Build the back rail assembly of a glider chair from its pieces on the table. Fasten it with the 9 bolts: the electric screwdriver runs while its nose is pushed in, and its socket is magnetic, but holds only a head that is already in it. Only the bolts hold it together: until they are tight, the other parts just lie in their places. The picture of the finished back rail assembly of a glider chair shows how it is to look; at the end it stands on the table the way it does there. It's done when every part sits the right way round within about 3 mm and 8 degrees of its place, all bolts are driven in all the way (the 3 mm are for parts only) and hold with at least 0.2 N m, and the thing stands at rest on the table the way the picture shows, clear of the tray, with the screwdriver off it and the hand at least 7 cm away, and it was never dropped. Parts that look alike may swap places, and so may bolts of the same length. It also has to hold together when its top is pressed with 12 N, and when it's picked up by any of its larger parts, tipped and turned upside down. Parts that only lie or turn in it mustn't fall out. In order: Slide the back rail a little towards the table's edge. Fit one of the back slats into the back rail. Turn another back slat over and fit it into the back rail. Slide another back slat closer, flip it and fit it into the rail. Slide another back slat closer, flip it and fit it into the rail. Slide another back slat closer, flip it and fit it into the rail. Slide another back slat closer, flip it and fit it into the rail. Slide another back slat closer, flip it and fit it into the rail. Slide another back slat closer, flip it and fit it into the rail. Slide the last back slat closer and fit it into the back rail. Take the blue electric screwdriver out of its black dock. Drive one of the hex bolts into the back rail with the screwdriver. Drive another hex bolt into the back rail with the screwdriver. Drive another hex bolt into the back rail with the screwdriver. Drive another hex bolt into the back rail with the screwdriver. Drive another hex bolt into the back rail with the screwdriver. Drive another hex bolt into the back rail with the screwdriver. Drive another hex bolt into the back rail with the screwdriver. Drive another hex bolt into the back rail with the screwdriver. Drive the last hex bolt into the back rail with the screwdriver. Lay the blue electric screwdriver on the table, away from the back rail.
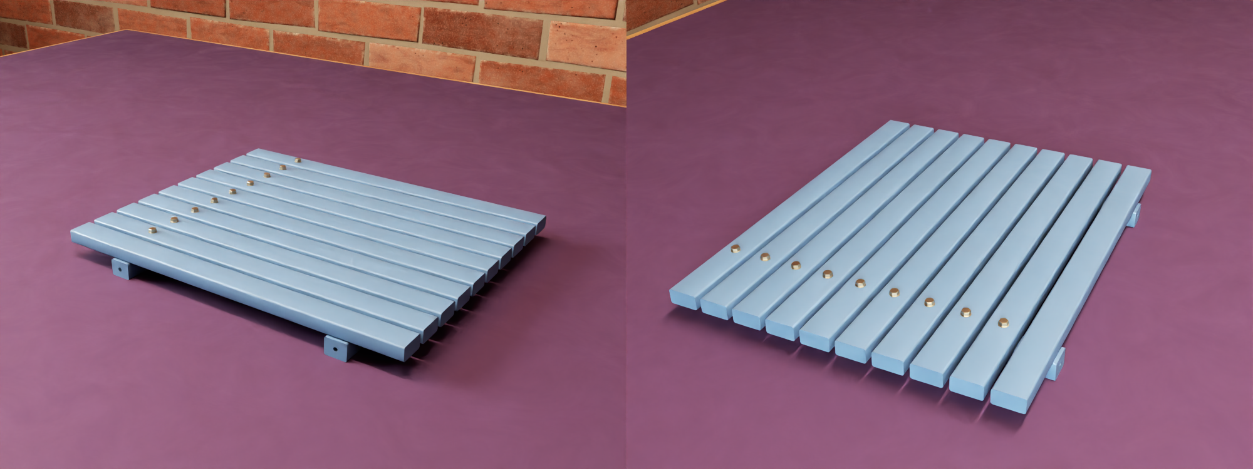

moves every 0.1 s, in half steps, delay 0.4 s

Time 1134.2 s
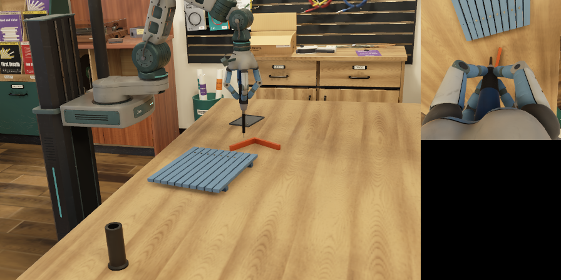C519 R522603680498600499489501599024t500478655i520500655m500521655r479500655e462506706

R503510463487490506500t499518490i473502483m495467477r534502476
R502508472490492503500t499519490i473502483m495467478r534502476
R500506479492494502500t499519490i473502483m495467478r534502477
R501504483494496502500t499519490i473502483m495467478r534502477
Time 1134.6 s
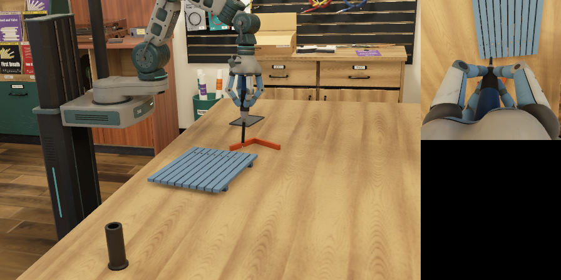C519 R522605665492598485475513596024t500478655i520500655m500521655r479500655e468509703

R501502489497496503500t499518490i473502483m495467477r534502476
R502500493t499518490i473502483m495467477r534502476
R501498496t499518490i473502483m495467478r534502477
Rt499518490i473502483m495467478r534502477
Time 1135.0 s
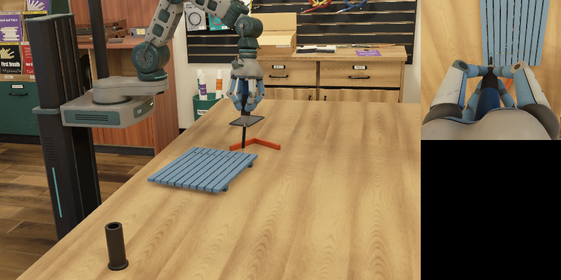C519 R522607659490597478470518594024t500478655i520500655m500521655r479500655e471511701

Rt499518490i473502483m495467478r534502477
Rt499518490i473502483m495467477r534502476
Rt499518490i473502483m495467477r534502476
Rt499518491i473502484m495467478r534502477
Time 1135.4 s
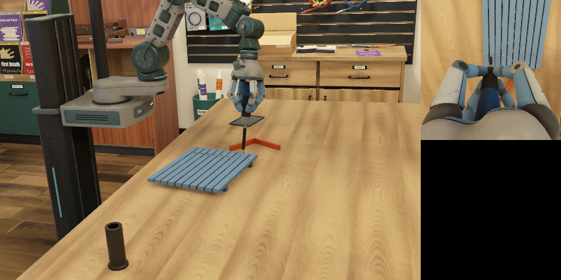C519 R522607657489597477468518593024t500478655i520500655m500521655r479500655e473511700

Rt499518490i473502483m495467478r534502477
Rt499518490i473502483m495467477r534502476
Rt499518490i473502483m495467477r534502476
Rt499518491i473502484m495467478r534502477
Rt499518491i473502483m495467478r534502477
Rt499518490i473502483m495467477r534502476
R498500501t499518490i473502483m495467477r534502476
R495504497t499518490i473502483m495467477r534502476
R494508496t499518491i473502483m495467478r534502477
R494508496502500499500t499518491i473502483m495467478r534502477
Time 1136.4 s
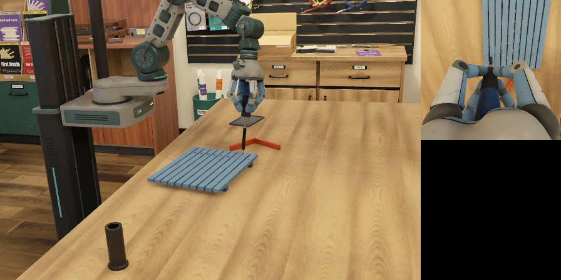C519 R522607657489597477468518593024t500478655i520500655m500521655r479500655e473511700

R495506497t499518490i473502483m495467477r534502476
R496504499t499518490i473502483m495467477r534502476
R498504501t499518490i473502483m495467477r534502476
R501504502t499518491i473502483m495467478r534502477
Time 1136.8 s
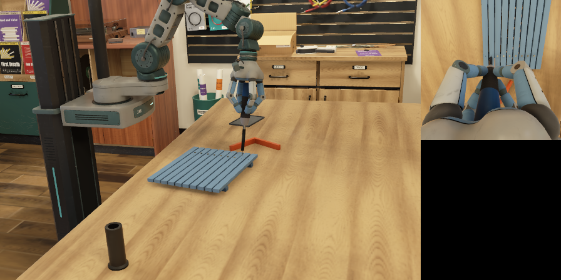C519 R522608657489597477468518593024t500478655i520500655m500521655r479500655e473511700

Rt499518491i473502483m495467478r534502477
R503500503t499518491i473502483m495467478r534502477
R500498500504500499500t499518490i473502483m495467477r534502476
R496496493509500495500t499518490i473502483m495467477r534502476
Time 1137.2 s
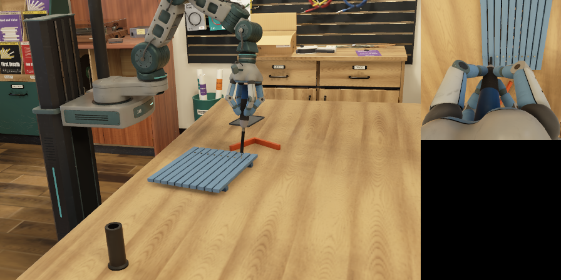C519 R521610657490597478468518593024t500478655i520500655m500521655r479500655e472511699

R489494480517500493500t499518490i473502483m495467477r534502476
R485494473520500489500t499518490i473502483m495467477r534502476
R484496469520500489500t499518491i473502483m495466478r534502477
R487498473516500491500t499518491i473502483m495466478r534502477
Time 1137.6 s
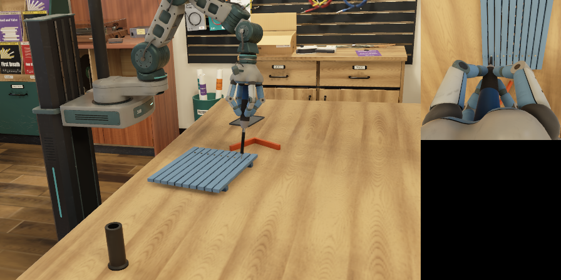C519 R521610657490597479468517593024t500478655i520500655m500521655r479500655e473512699

R491498478513500494500t499518490i473502483m495466477r534502476
R492500482511500494500t499518490i473502483m495467477r534502476
R493500485509500495500t499518490i473502483m495467477r534502476
Rt499518491i473502483m495467478r534502477
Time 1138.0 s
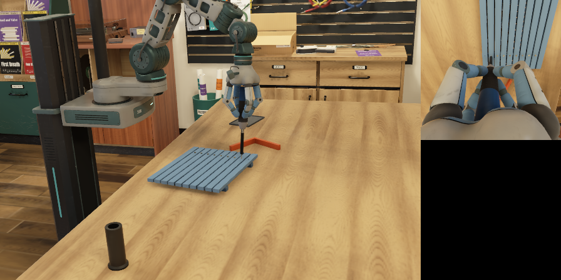C519 R519610652496599491469508595024t500478655i520500655m500521655r479500655e468510692

Rt499518491i473502483m495467478r534502477
Rt499518491i473502483m495467478r534502477
Rt499518490i473502483m495466477r534502476
Rt499518490i473502483m495466477r534502476
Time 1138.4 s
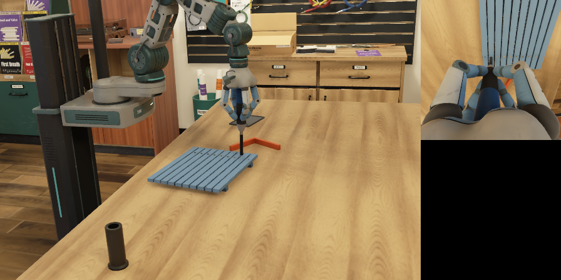C519 R517610649500600499469501595024t500478655i520500655m500521655r479500655e465511686

Rt499518490i473502483m495467477r534502476
Rt499518491i473502483m495467478r534502477
Rt499518491i473502483m495467478r534502477
Rt499518491i473502483m495466478r534502477
Rt499518490i473502483m495466477r534502476
R500502500t499518490i473502483m495466477r534502476
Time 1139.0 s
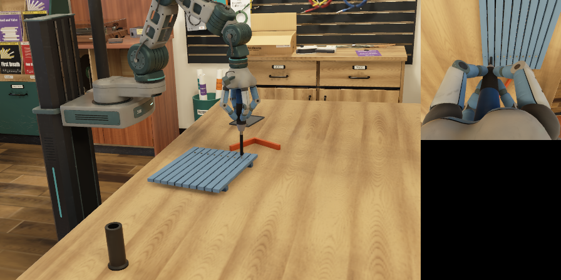C519 R517610648500600499469501595024t500478655i520500655m500521655r479500655e465511686

R500504500t499518490i473502483m495466477r534502476
R500506500t499518491i473502483m495466478r534502477
R498504501t499518491i473502483m495466478r534502477
R498504501t499518491i473502483m495466478r534502477
R500506500t499518490i473502483m495466477r534502476
R500506500t499518491i473502483m495466477r534502477
R500506500t499518491i473502483m495466477r533502477
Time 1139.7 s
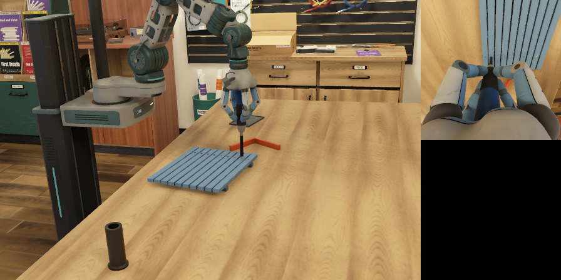C519 R517611648500600499469501595024t500478655i520500655m500521655r479500655e466511686

Rt499518491i473502483m495466477r533502477
R498506501t499518491i473502483m495466477r534502477
Rt499518491i473502483m495466477r534502477
R500506500t499518491i473502483m495466477r533502477
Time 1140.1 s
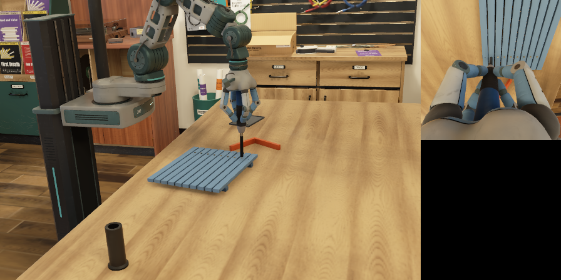C519 R517612648500600499469501595024t500478655i520500655m500521655r479500655e466511685

R500506500t499518491i473502483m495466477r533502477
R500506500t499518490i473502483m495466477r534502477
R498506501t499518491i473502483m495466477r534502477
Rt499518491i473502483m495466477r533502477
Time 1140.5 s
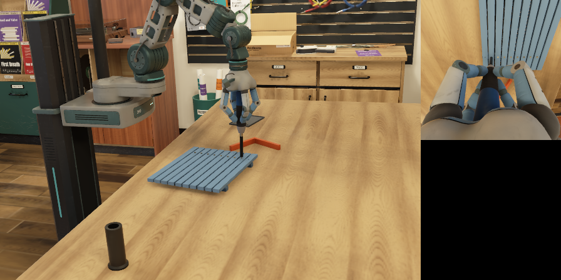C519 R517612648501600499469501595024t500478655i520500655m500521655r479500655e466511685

R498508501t499518490i473502483m495466477r533502477
Rt499518490i473502483m495466477r533502477
R500506500t499518491i473502483m495466477r534502477
Rt499518491i473502483m495466477r533502477
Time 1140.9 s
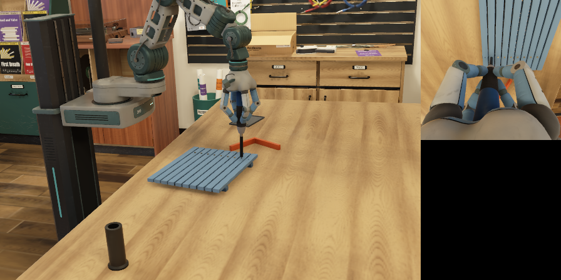C519 R517612648500600499469501595024t500478655i520500655m500521655r479500655e466511685

Rt499518491i473502483m495466477r533502478
R499508503t499518490i473502483m495466477r533502477
Rt499518491i473502483m495466477r533502477
R500506500t499518491i473502483m495466477r533502477
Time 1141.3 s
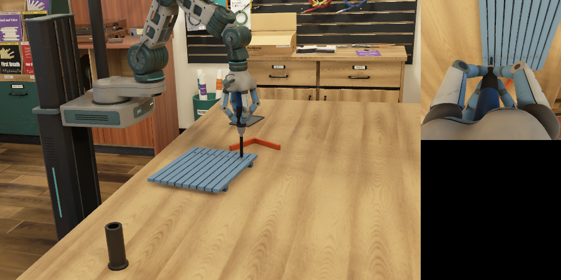C519 R517613648500600499469501595024t500478655i520500655m500521655r479500655e466511685

Rt499518491i473502483m495466477r533502477
R500506500t499518491i473502483m495466477r533502477
Rt499518491i473502483m495466477r533502477
R499508503t499518491i473502483m495466477r533502477
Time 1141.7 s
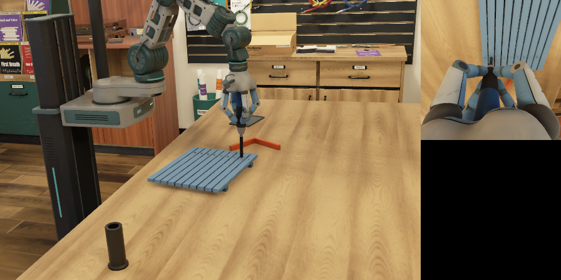C519 R517613648500600499469501595024t500478655i520500655m500521655r479500655e466511685

Rt499518491i473502483m495466477r533502477
R500506500t499518491i473502483m495466477r533502477
R500506500t499518491i473502483m495466477r533502477
Rt499518491i473502483m495466477r533502477
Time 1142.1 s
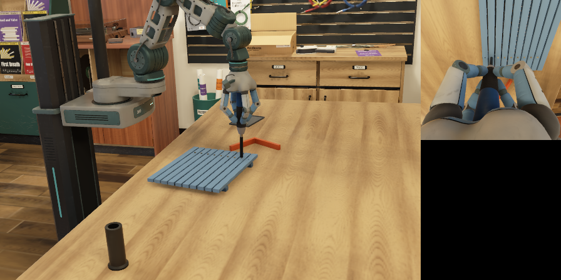C519 R517613648500600499469501595024t500478655i520500655m500521655r479500655e466511685

Rt499518491i473502483m495466477r533502477
Rt499518491i473502483m495466477r533502478
Rt499518491i473502483m495466477r533502478
Rt499518491i473502483m495466477r533502477
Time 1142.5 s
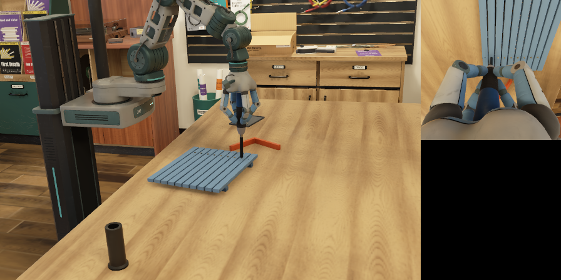C519 R517613648500600499469501595024t500478655i520500655m500521655r479500655e466511685

Rt499518491i473502483m495466477r533502477e484498463
Rt499518491i473502483m495466477r533502477
R497506497t499518491i473502483m495466477r534502477
R501508502t499518490i473502483m495467477r533502478
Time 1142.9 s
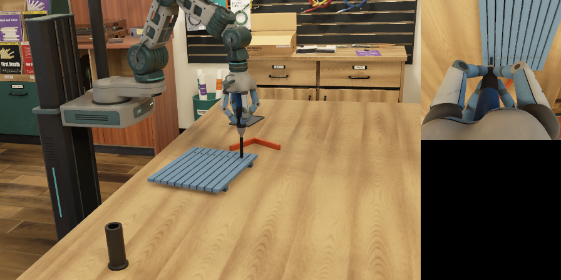C519 R517613648500600499469501595024t500478655i520500655m500521655r479500655e466511685

R501508504t499518491i473502483m495467478r532502479
Rt499518491i473502483m495466477r533502478
Rt499518491i473502483m495466477r533502478
Rt499518491i473502483m495467478r533502478
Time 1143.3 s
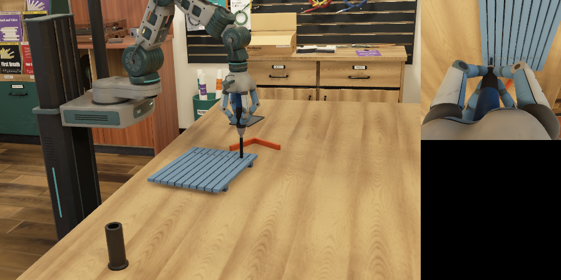C519 R517613648500600499469501595024t500478655i520500655m500521655r479500655e464511681

R500508500t499518491i473502483m495467478r533502478
Rt499518491i473502483m495467477r533502478
Rt499518491i473502483m495466477r533502478
Rt499518491i473502483m495466477r533502478
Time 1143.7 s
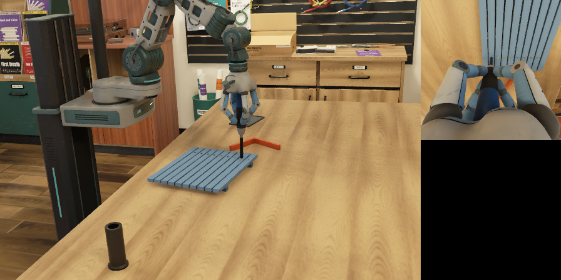C519 R517614648500600499469501595024t500478655i520500655m500521655r479500655e464511681

Rt499518491i473502483m495467478r533502478
R498508501t499518491i473502483m495467478r533502478
Rt499518491i473502483m495467478r533502478
Rt499518490i473502483m495467477r533502478
